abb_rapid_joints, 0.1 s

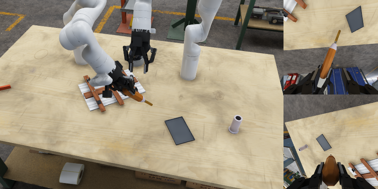R joints 43 53 52 42 -68 103 -20, 555 99 300, -20 44 -87, -12 -90 -43, 31. L joints -23 21 -86 105 57 69 102, 463 123 348, 57 5 -82, 3 100 8, 51. Camera 1254 307 1014, -69 -15 -71, -21 98 0
T_ROB_R: MoveAbsJ [43.0,52.9,51.7,41.8,-68.3,102.5,-20.3], vmax, fine, tool0;
T_ROB_R: g_MoveTo 30.7;
T_ROB_L: MoveAbsJ [-22.6,20.7,-86.4,104.7,57.4,68.9,102.1], vmax, fine, tool0;
T_ROB_L: g_MoveTo 50.5;

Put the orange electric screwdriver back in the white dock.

T_ROB_R: MoveAbsJ [42.9,52.9,51.6,41.7,-68.4,102.6,-20.3], vmax, fine, tool0;
T_ROB_R: g_MoveTo 0.0;
T_ROB_L: MoveAbsJ [-8.2,23.0,-79.0,108.6,67.9,74.5,96.1], vmax, fine, tool0;
